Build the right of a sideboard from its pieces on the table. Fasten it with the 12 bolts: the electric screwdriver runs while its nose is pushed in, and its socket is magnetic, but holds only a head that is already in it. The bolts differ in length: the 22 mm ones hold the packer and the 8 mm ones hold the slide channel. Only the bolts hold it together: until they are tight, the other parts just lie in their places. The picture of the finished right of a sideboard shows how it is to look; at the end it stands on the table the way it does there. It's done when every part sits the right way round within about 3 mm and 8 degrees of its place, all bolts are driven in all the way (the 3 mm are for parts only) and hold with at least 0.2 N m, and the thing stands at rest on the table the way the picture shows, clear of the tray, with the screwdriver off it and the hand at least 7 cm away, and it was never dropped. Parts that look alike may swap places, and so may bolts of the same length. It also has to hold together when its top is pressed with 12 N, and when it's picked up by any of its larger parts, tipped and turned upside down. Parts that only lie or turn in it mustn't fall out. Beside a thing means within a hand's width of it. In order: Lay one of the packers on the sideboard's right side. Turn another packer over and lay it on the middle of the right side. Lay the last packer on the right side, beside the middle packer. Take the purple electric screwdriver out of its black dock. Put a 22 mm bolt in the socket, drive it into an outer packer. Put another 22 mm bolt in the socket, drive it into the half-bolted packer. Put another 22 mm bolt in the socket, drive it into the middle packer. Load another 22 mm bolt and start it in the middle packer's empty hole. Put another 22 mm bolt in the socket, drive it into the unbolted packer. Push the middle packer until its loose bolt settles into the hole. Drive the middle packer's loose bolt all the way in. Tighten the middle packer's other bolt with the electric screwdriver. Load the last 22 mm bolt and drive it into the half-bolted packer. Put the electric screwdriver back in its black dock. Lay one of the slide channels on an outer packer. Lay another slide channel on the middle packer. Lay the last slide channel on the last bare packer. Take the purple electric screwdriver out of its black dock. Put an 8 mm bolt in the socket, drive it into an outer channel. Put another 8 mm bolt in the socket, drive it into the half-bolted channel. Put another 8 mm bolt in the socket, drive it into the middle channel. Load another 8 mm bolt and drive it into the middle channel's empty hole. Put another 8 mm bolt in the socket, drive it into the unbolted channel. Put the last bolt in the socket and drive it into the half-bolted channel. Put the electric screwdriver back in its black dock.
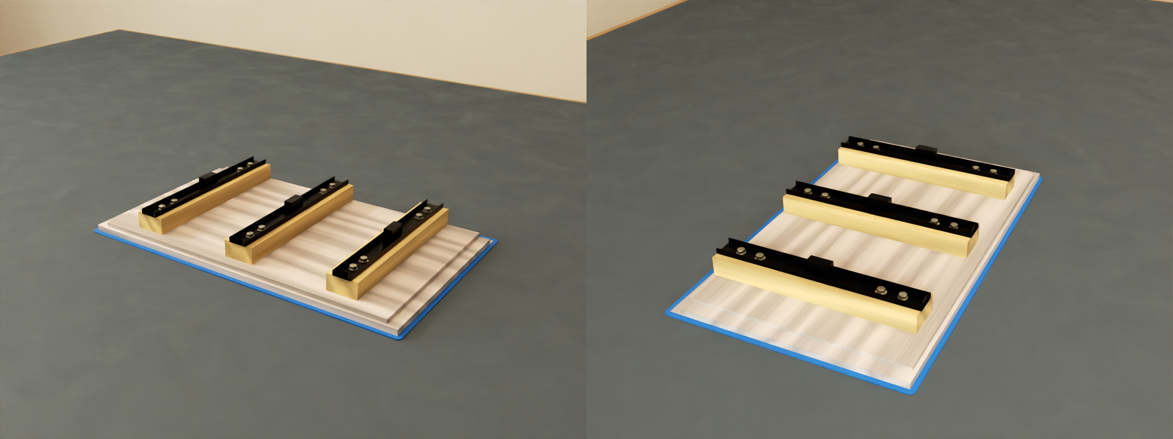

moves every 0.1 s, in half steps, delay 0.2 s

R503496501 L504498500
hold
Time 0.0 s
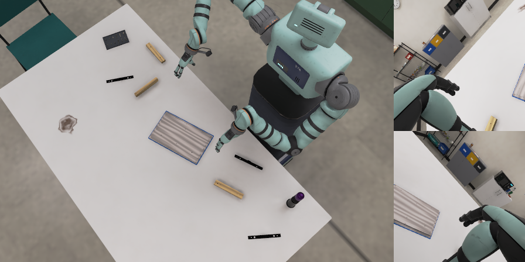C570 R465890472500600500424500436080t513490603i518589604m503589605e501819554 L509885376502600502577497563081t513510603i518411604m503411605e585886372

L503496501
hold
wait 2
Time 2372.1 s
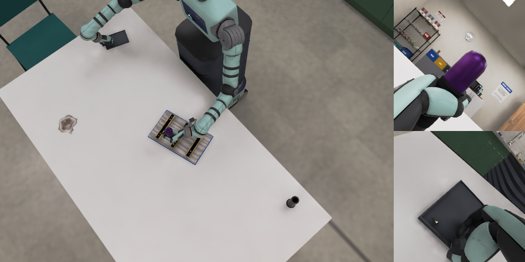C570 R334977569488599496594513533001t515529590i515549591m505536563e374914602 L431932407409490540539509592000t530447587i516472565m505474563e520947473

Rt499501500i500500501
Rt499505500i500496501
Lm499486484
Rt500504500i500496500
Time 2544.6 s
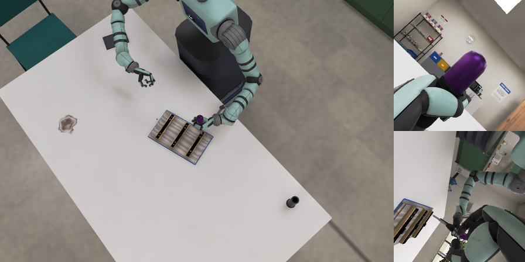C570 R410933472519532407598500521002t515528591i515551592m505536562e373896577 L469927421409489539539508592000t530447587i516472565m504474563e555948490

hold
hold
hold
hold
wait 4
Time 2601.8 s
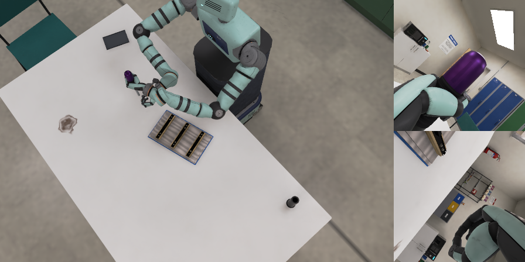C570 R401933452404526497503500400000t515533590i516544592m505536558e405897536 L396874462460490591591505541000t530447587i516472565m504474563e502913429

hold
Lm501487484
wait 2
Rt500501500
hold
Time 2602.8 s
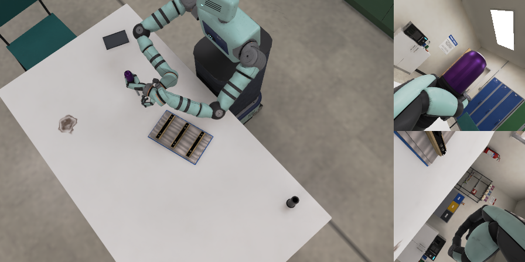C570 R401933452404526497503500400000t515533590i516543592m505536558e405897536 L396874462460490591591505541000t530447587i516472565m505474563e502913429

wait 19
Rt499501499
hold
hold
Ri500499500
hold
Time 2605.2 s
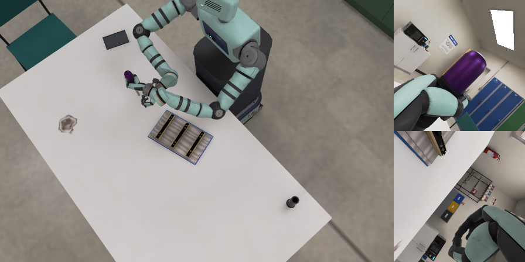C570 R401933452404526497503500400000t515533590i516543592m505536558e405897536 L396874462460490591591505541000t530447587i516472565m505474563e502913429

hold
hold
hold
Lm500487484
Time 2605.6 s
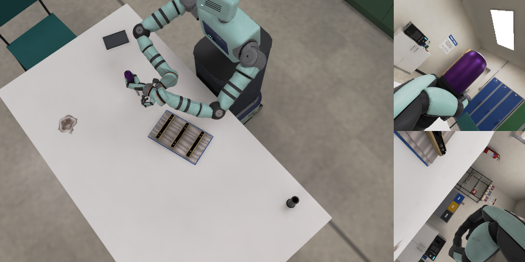C570 R401933452404526497503500400000t514533590i516544592m505536558e405897536 L396874462460490591591505541000t530447587i516472565m505474563e502913429

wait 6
Rt501501500
hold
Ri500498499
hold
hold
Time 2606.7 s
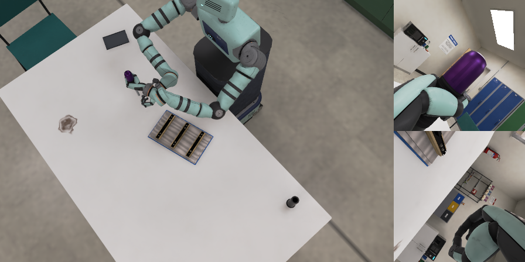C570 R401933452404526497503500400000t515533590i516544592m505536558e405897536 L396874462460490591591505541000t530447587i516472565m505474563e502913429

hold
hold
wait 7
Rt500501500
hold
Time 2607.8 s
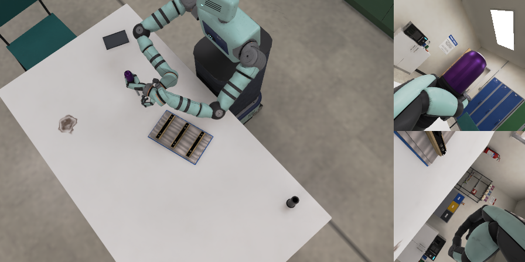C570 R401933452404526497503500400000t515533590i516543592m505536558e405897536 L396874462460490591591505541000t530447587i516472565m505474563e502913429

hold
hold
hold
hold
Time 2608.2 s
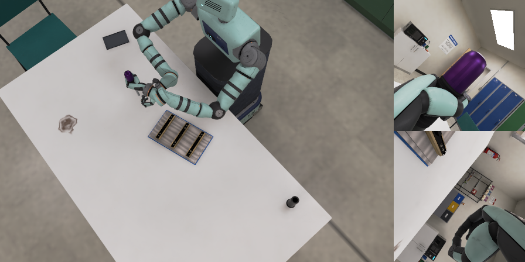C570 R401933452404526497503500400000t515533591i516543592m505536558e405897536 L396874462460490591591505541000t530447587i516472565m505474563e502913429

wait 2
L503498501
L501516497500486500500e509518504
L499538494501470502500
L501544493502466503500
L502542495502470503500
L501534497502480503500
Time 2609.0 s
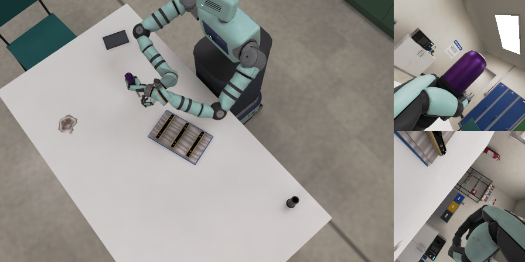C570 R401933452404526497503500400000t515533591i516543592m505536558e405897536 L395881460447489584584506553000t530447587i516472565m505474563e505921432

L499526503501490502500
L500514504
hold
L503496501499500498500
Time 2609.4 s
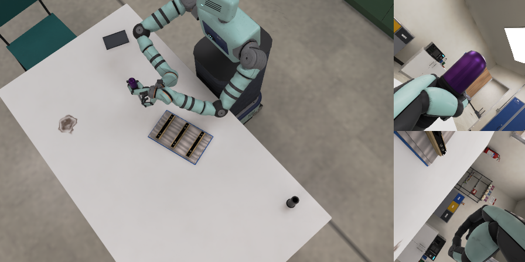C570 R401933452404526497503500400000t515533591i516543592m505536558e405897536 L394889459437487577577506564000t530447587i516472565m505474563e506930439

hold
hold
L502494503
hold
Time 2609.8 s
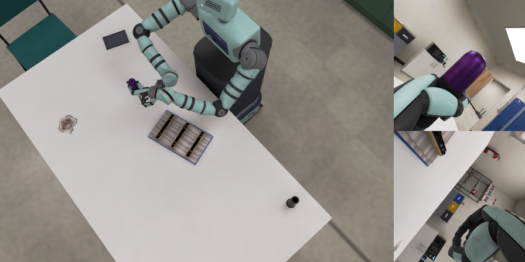C570 R401933452404526497503500400000t515533591i516543592m505536558e405897536 L394889458437487577577506564000t530447587i516472565m505474563e506930439

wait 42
Li502491477
hold
hold
Rt499502499
hold
hold
hold
Li501491477
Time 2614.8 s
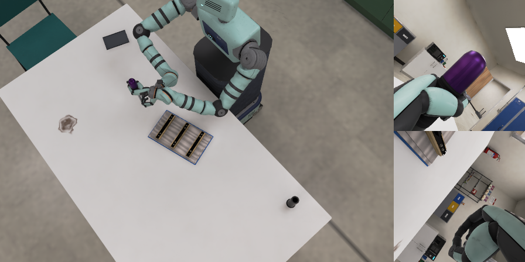C570 R401933452404526497503500400000t514533590i516543592m505536558e405897536 L394889458437487577577506564000t530447587i517472565m505474563e506930439

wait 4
L504496502
L501500502
L501502502
hold
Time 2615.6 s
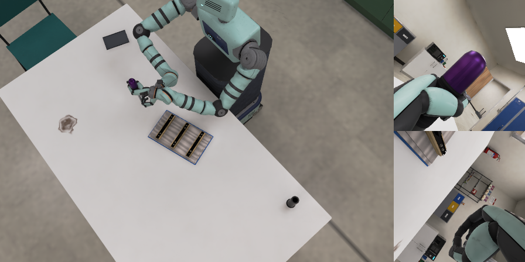C570 R401933452404526497503500400000t514533590i516543592m505536558e405897536 L394889458437487577577506564000t530447587i516472565m505474563e506930439

Rt501501500
hold
Rt501501499
hold
